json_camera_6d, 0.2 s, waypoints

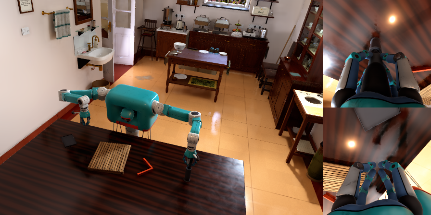R -618 132 1991, -8 87 49, 59 -36 73, 13, tips 0 -13 123, 13 0 123, 0 13 123, -13 0 123. L 189 392 1700, -8 89 45, -35 40 -85, 21, tips 0 18 122, 20 0 122, 0 -16 122, -13 0 122. Base. Camera 2069, 8 -87 -49
{"right": {"position": [-0.618, 0.132, 1.991], "rotation": [-0.807, -0.345, 0.480, 0.586, -0.358, 0.727], "gripper": 0.013, "thumb": [0.000, -0.013, 0.123], "index": [0.013, 0.000, 0.123], "middle": [0.000, 0.013, 0.123], "ring": [-0.013, 0.000, 0.123]}, "left": {"position": [0.189, 0.392, 1.700], "rotation": [0.934, 0.227, -0.276, -0.348, 0.396, -0.850], "gripper": 0.021, "thumb": [0.000, 0.018, 0.122], "index": [0.020, 0.000, 0.122], "middle": [0.000, -0.016, 0.122], "ring": [-0.013, 0.000, 0.122]}, "base": [0.000, 0.000, 0.000]}

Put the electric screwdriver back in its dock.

{"right": {"position": [-0.618, 0.132, 1.991], "rotation": [-0.814, -0.341, 0.470, 0.575, -0.363, 0.733], "gripper": 0.012, "thumb": [0.000, -0.012, 0.123], "index": [0.012, 0.000, 0.123], "middle": [0.000, 0.013, 0.123], "ring": [-0.013, 0.000, 0.123]}, "left": {"position": [0.189, 0.399, 1.704], "rotation": [0.934, 0.227, -0.277, -0.348, 0.396, -0.850], "gripper": 0.006, "thumb": [-0.001, -0.003, 0.110], "index": [-0.014, -0.004, 0.097], "middle": [-0.001, 0.016, 0.099], "ring": [0.011, -0.004, 0.105]}, "base": [0.000, 0.000, 0.000]}
